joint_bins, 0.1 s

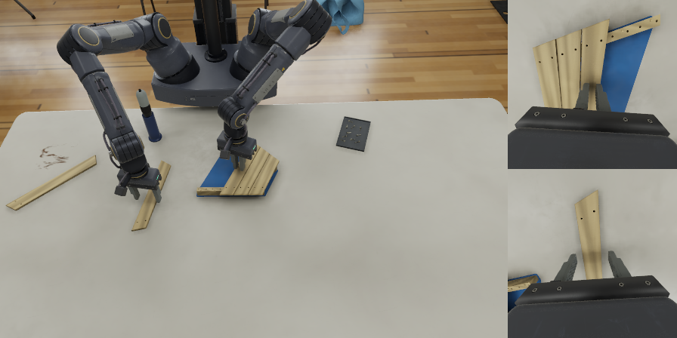R joints 12 60 24 72 -49 61 -140, 587 -184 32, 0 -1 -100, -18 -98 1, 59. L joints 8 53 31 95 -56 57 -150, 489 96 51, 0 0 -100, -41 -91 0, 12. Torso joints 479. Base. Camera 1290 173 1011, -63 -2 -77, 1 100 -4

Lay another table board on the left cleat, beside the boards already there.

128 128 128 128 128 128 128 138 128 128 128 129 128 127 129 28 128 128 128 128
